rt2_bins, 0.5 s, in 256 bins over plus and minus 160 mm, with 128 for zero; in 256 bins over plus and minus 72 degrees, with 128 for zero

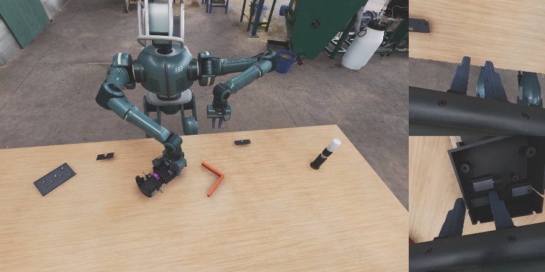R 510 5 43, 1 0 -100, -80 -60 0, 37. L 340 230 152, 0 0 -100, -10 -100 0, 21. Base. Camera 1005 12 863, -64 15 -75, 16 99 6

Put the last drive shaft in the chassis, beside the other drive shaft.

0 128 128 123 128 128 128 181 128 128 128 128 128 128 206 128 128 128
